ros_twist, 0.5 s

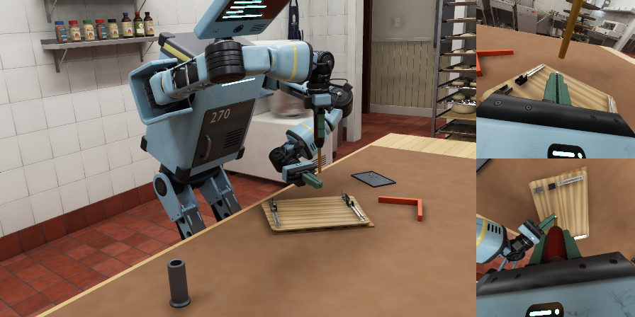R 472 -1 1022, 0 1 -100, 69 -72 0, 30. L 461 3 850, 92 -35 -15, -35 -94 0, 2. Base. Camera 1174 -1157 1352, -64 71 -29, 75 65 -6

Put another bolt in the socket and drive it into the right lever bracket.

right_twist: {linear: {x: -0.001, y: -0.001, z: -0.023}, angular: {x: 0.00, y: 0.00, z: 0.00}}
right_gripper: {position: 0.000}
left_twist: {linear: {x: 0.000, y: 0.000, z: 0.000}, angular: {x: 0.00, y: 0.00, z: 0.00}}
left_gripper: {position: 0.000}
cmd_vel: {linear: {x: 0.000, y: 0.000}, angular: {z: 0.000}}
